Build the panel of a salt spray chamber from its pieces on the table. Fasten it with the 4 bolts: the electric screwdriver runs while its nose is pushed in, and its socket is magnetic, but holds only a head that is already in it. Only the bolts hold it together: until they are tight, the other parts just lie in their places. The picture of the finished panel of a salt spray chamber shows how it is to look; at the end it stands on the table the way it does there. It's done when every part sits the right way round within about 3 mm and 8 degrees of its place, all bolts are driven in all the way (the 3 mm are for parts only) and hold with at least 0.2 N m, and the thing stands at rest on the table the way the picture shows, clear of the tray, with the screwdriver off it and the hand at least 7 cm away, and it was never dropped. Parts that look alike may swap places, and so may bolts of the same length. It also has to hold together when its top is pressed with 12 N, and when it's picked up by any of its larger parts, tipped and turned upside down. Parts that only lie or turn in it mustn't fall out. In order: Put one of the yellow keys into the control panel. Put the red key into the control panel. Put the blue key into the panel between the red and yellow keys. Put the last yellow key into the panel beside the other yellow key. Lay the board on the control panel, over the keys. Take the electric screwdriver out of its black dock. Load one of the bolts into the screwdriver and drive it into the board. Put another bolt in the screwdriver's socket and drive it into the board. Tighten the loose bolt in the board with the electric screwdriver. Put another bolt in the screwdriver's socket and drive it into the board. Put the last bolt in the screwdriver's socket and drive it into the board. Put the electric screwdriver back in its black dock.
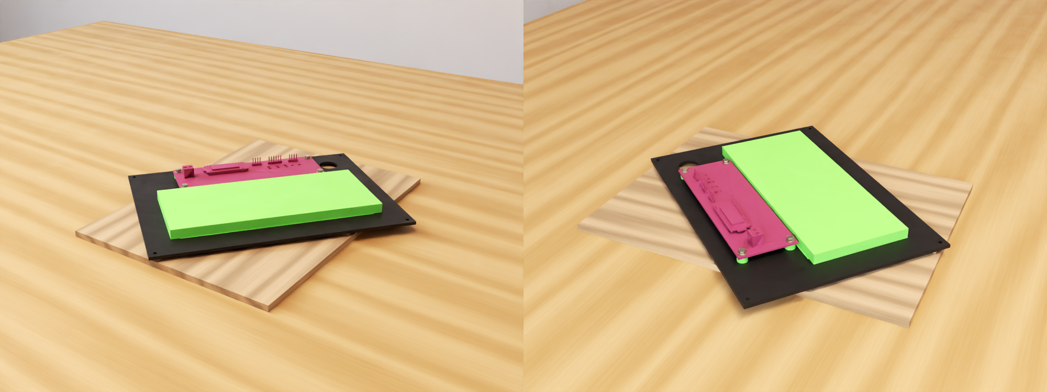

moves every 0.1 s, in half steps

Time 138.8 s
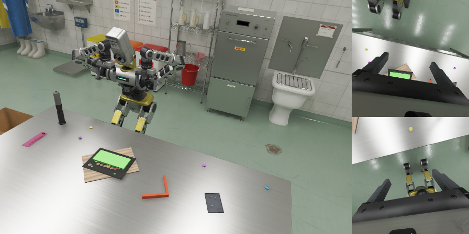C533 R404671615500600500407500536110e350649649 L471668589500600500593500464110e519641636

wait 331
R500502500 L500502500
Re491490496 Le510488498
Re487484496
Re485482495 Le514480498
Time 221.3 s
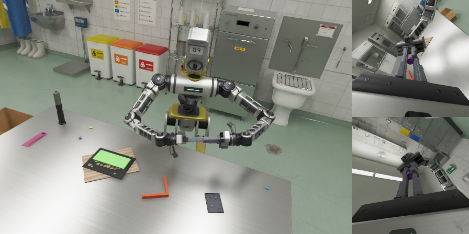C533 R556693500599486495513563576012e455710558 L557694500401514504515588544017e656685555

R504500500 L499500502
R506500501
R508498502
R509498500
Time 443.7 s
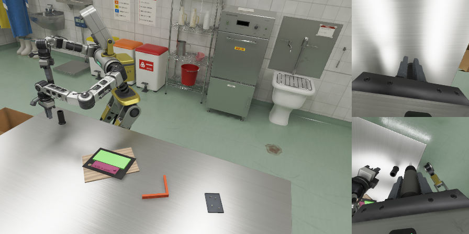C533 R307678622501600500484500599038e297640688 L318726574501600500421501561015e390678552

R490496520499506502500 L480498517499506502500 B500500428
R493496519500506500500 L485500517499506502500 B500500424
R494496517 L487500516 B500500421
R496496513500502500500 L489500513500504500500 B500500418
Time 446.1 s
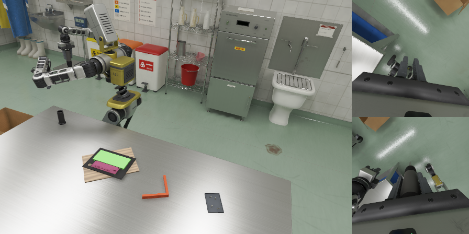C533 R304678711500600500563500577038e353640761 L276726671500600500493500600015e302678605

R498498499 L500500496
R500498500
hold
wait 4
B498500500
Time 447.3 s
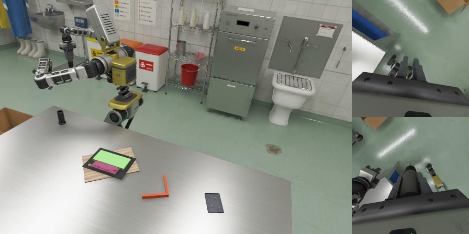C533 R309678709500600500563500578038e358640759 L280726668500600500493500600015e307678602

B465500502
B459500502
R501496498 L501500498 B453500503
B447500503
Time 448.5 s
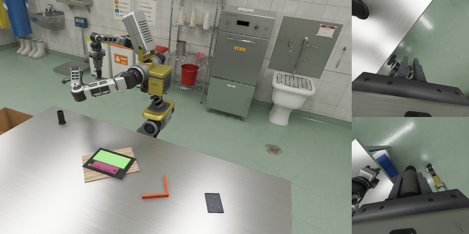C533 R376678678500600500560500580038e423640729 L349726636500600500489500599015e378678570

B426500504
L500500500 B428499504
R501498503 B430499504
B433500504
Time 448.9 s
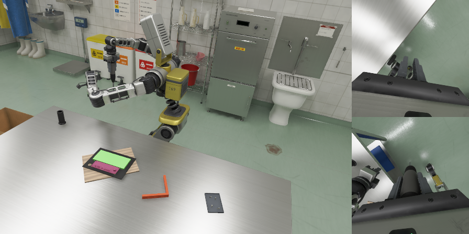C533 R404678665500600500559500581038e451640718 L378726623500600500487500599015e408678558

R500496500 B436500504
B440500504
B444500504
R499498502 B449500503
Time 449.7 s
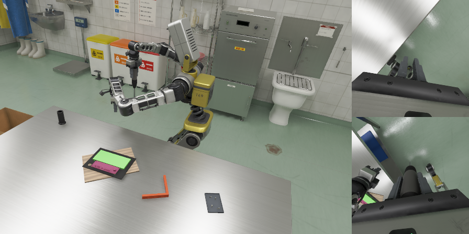C533 R445678649500600500557500582038e491640702 L420726606500600500486500599015e451678542

L498500504 B480500502
R499498502500502500500 L498500504500502500500 B487500501
L501500503
B499500502
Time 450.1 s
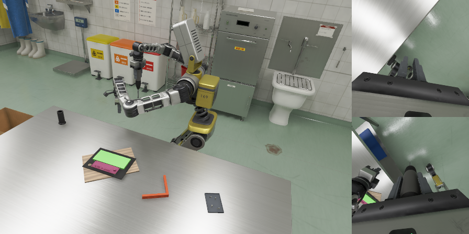C533 R451678647500600500557500582038e496640700 L425726604500600500486500599015e456678540

R496498498500498500500 L500502496500498500500 B501500508
R496496489500496500500 L501500485500496500500 B500500515
R496496480500494500500 L501500476500494500500 B500500522
R496496476500494500500 L503500472500494500500 B499500529
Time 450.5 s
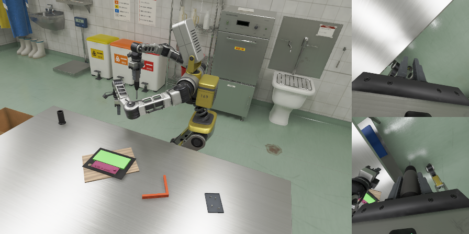C533 R448678641500600500552500585038e492640696 L426726597500600500480500598015e460678534

R495496475500494500500 L505500471500494500500 B500500535
R496496478500494500500 L507500472500494500500 B500500541
R497498479500494500500 L506500474500494500500 B500500547
R497498479500496500500 L505500476500494500500 B499500553
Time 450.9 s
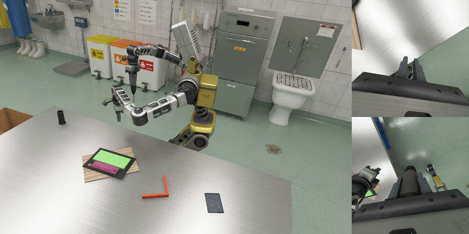C533 R445678623500600500538500593038e481640684 L430726576500600499464500593015e473678518

R500498478500494500500 L507500477500496500500 B500500558
R501496480 L509500478500496500500 B500500562
R502496483499496502500 L509500482500496500500 B500500566
R502496483499496502500 L509498482500496500500 B500500571
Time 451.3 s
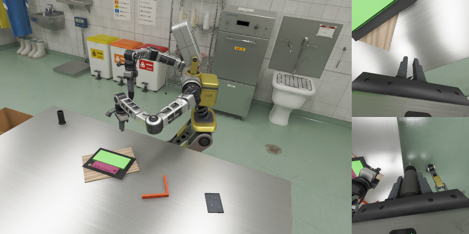C533 R446678599500600500517500599038e470640665 L441726550500600499445500583015e495677502

R504498484500496500500 L511498483500496500500 B500500575
R503498486500496500500 L510500485501496498500 B500500578
R504498488500496500500 L510500489501496498500 B500500580
R504496491 L509500491 B500500583
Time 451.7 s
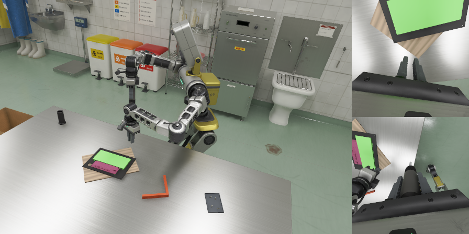C533 R453678572500600500491500600038e461640642 L461726523500600500425500566015e525677490

R504496491500498500500 L508500493500498500500 B500500585
R505496494 L508500493 B500500586
R504498496500498500500 L506500496500498500500 B500500586
B500500586
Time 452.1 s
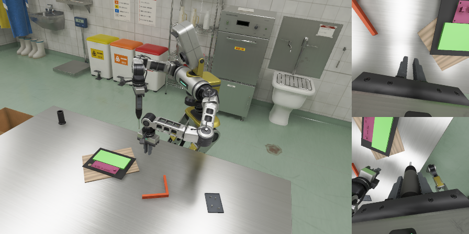C533 R468678546500600500465500594038e458640616 L489726501500600500410500544015e559677486

B500500586
B500500585
R499496502 B500500583
R498496504 L497498501 B500500581
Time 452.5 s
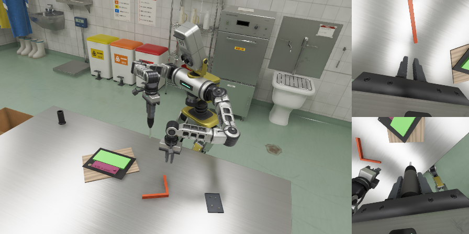C533 R487678526500600500442500582038e460640591 L519726488500600500402500520015e591677491

R496496504 L493498501498502499500 B500500579
R496496504500502500500 L490500502 B500500577
R493498505 L490500502500502500500 B500500573
R490498506500504500500 L487500503500502500500 B500500569
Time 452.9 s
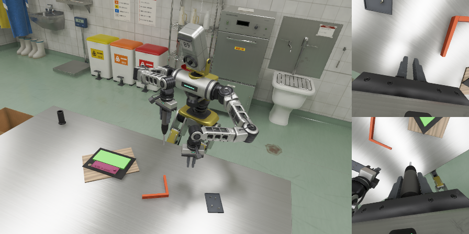C533 R507678514500600500426500567038e466640571 L546726483500600500400500498015e616677502

R487498507 L486498502500504500500 B500500564
R486496506500504500500 L484500501500504500500 B500500560
R486496506500504500500 L482500500500504500500 B500500555
R484496505500504500500 L479500501500504500500 B500500549
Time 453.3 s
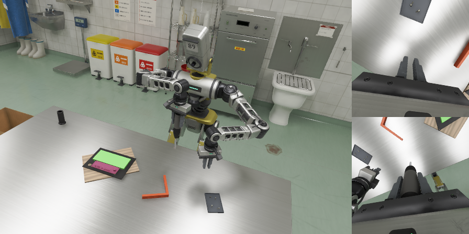C533 R523678508500600500416500555038e472640557 L566726483500600500401500483015e632677513

R481498506500504500500 L478500500500506500500 B500500543
R479498505500506500500 L475500496500506500500 B500500537
R479496505500506500500 L475500496500506500500 B500500532
R481496506500506500500 L475500496500506500500 B500500525
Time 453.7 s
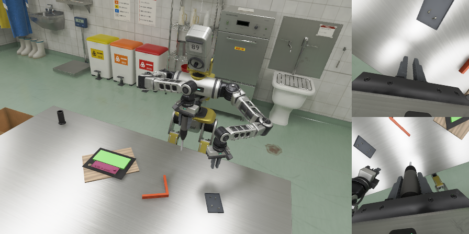C533 R531678505500600500412500548038e476640549 L576726485500600500403500476015e638678521

R479496505500506500500 L475500496500506500500 B500500518
R478498504500506500500 L473498495500506500500 B500500512
R475498505501506498500 L473498495500506500500
R479498507500506500500 L475500496 B506500501
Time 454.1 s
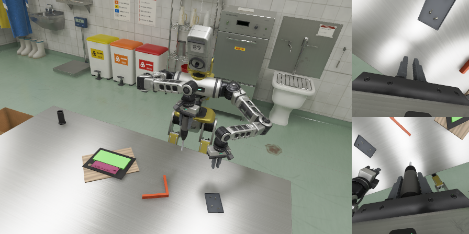C533 R531678506500600500413500549038e474640547 L576726485500600500403500476015e637678522

R482496504500506500500 L477500497498504499500 B516500499
R487498498 L485502495 B522500500
R493498496 L493502496500502500500 B517500500
hold
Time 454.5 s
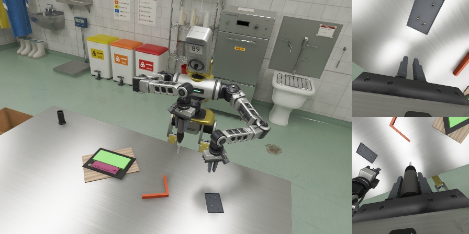C533 R526679499500600501414500551038e470640541 L570727477501600500402501478015e632678513

hold
hold
hold
hold
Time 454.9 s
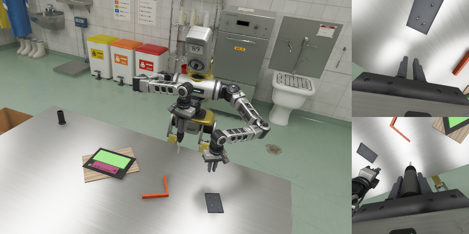C533 R526678499500600500414500551038e470640541 L570726477500600500402500478015e633678513

hold
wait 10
L500500500500502500500
L502502496500510500500
L502504492500520500500
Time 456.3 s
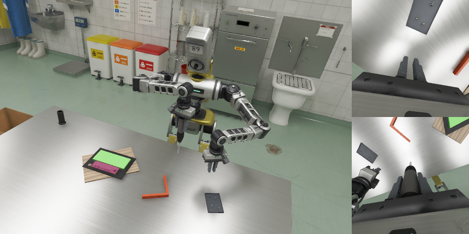C533 R526678499500600500414500551038e470640541 L571726477500600500402500481015e633678513

L502504483500538500500
L503506477500558500500
L505508473500576500500
L507508472498588499503
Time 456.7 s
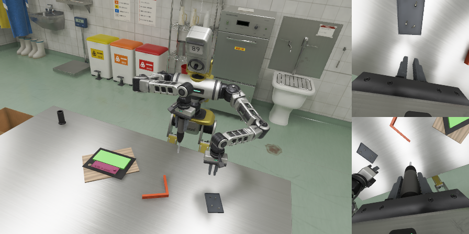C533 R526678499500600500414500551038e470640541 L571728473500600500402500521015e631678513

L505508471498592499500
L505510473500594500495
L505510476500594500500
L505508476498594499500
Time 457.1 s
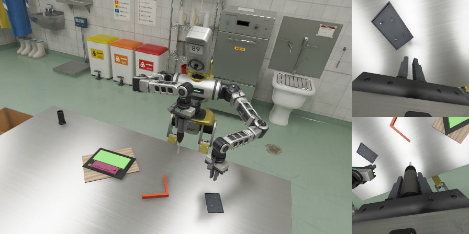C533 R526678499500600500414500551038e470640541 L573730467500600500437500578012e629676511

L505506476498594499500
L505506476500594500500
L505506478500594500500
L505506478498594499497
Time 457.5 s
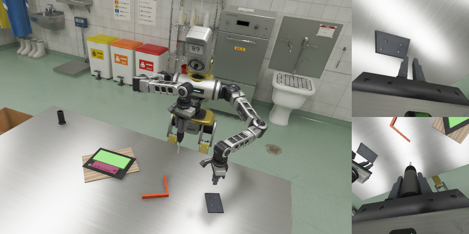C533 R526678499500600500414500551038e470640541 L574731462500600499501501600012e627675510

L505506478498594499507
L505506476500594500500
L505508476501594498500
L505510476499594497500
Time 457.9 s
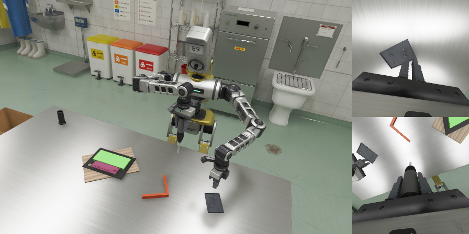C533 R526678499500600500414500551038e470640541 L575733457500600499565500576009e624674509

L504512475498594499500
L504514475498592499500
L505516478498582499500
L504516479500570500500
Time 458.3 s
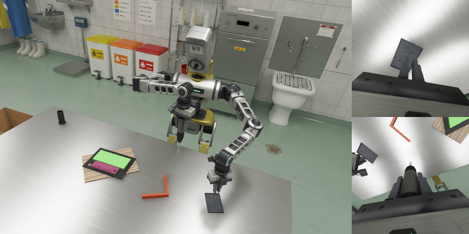C533 R526678499500600500414500551038e470640541 L575736451500600498598500521009e620674508

L504514484501550498500
L501510489499530497500
L500504496498514499500
hold
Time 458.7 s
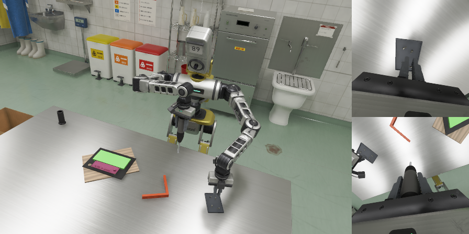C533 R526678499500600500414500551038e470640541 L576738449501600498600499495009e618675508

hold
hold
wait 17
L502504501500502500500
L502508501500504500500
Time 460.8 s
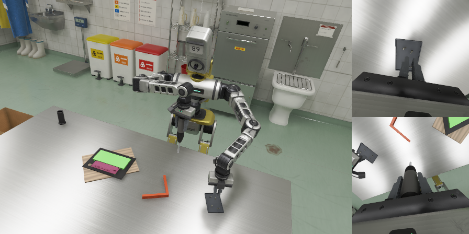C533 R526678499500600500414500551038e470640541 L576738449500600498600499494009e618675508

L503510499500504500500
L500510500500504500500
L500510500500504500500
L500512500500504500500
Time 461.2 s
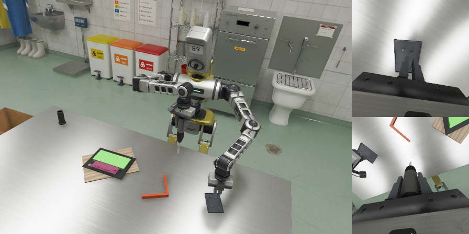C533 R526678499500600500414500551038e470640541 L576741449500600498600499491009e617676508

L500512500500504500500
L502510501500504500500
L500510500500504500500
L498512499500504500500
